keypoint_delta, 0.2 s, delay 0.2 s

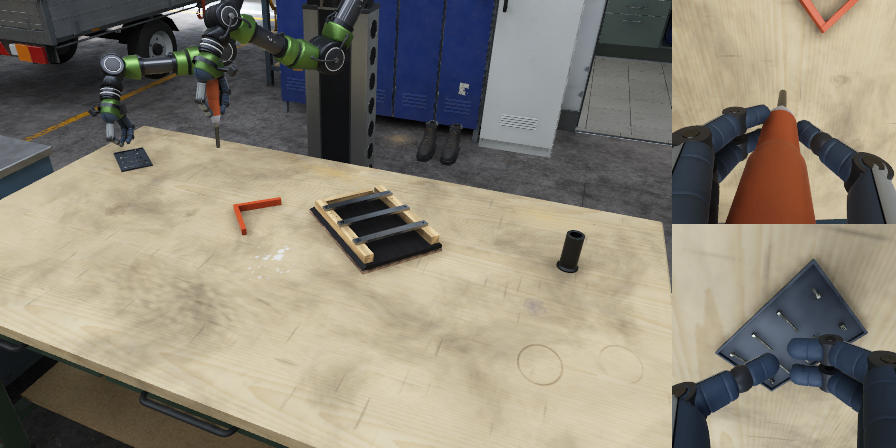R -680 712 1619, 13 99 -6, 17 3 99, 6, tips 0 -12 129, 12 11 131, -12 11 130. L -330 518 1407, -1 100 -2, -49 -3 -87, 20, tips 0 17 145, 12 -20 146, -12 -20 147. Base. Camera 764, 0 53 85, 100 0 0

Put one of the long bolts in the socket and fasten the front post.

R492536501501500497501500506t500499500i500500500m500500501 L500499500507501513493500488t500480491i500519493m500520492 B500500500
